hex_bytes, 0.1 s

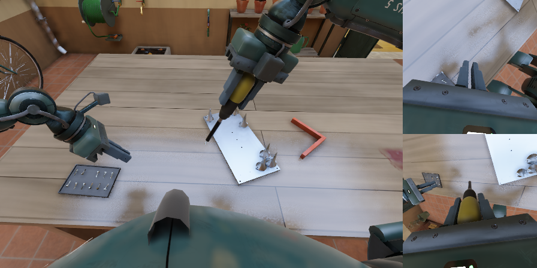R 67 230 297, -38 92 -4, 92 38 12, 35. L -201 386 264, 49 87 7, 51 -22 -83, 7. Base. Camera 497, 0 75 66, 100 0 0

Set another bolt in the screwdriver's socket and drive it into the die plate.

7B69007E06FE8057FAFE06F778080B87D75A67AEBB800800800
